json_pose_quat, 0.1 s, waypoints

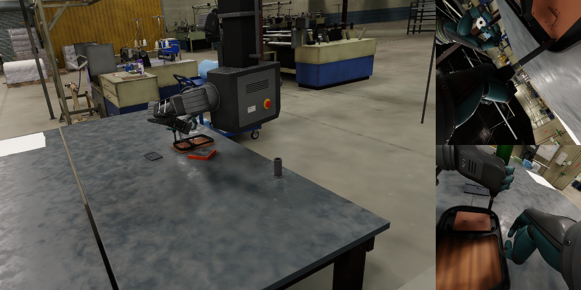R 681 -175 74, -13 11 -98, 66 76 0, 2, tips 17 35 107, 18 60 108, 6 43 74, -10 40 66. L 723 -7 154, 87 48 -5, -48 88 3, 0, tips 35 -64 103, 20 -38 68, 5 -37 67, -9 -34 61. Base. Camera -1027 1067 772, 71 -61 -36, -67 -73 -8
{"right": {"position": [0.681, -0.175, 0.074], "rotation": [0.082, -0.349, -0.933, -0.030], "gripper": 0.002, "thumb": [0.017, 0.035, 0.107], "index": [0.018, 0.060, 0.108], "middle": [0.006, 0.043, 0.074], "ring": [-0.010, 0.040, 0.066]}, "left": {"position": [0.723, -0.007, 0.154], "rotation": [0.666, -0.170, 0.703, 0.183], "gripper": 0.000, "thumb": [0.035, -0.064, 0.103], "index": [0.020, -0.038, 0.068], "middle": [0.005, -0.037, 0.067], "ring": [-0.009, -0.034, 0.061]}, "base": [0.000, 0.000, 0.000]}

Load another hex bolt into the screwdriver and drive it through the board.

{"right": {"position": [0.681, -0.176, 0.075], "rotation": [0.083, -0.355, -0.931, -0.032], "gripper": 0.003, "index": [0.018, 0.059, 0.108], "middle": [0.006, 0.044, 0.074]}, "left": {"position": [0.724, -0.008, 0.150], "rotation": [0.664, -0.171, 0.705, 0.181], "thumb": [0.034, -0.065, 0.103], "index": [0.022, -0.047, 0.057], "middle": [0.005, -0.046, 0.058], "ring": [-0.010, -0.042, 0.054]}}
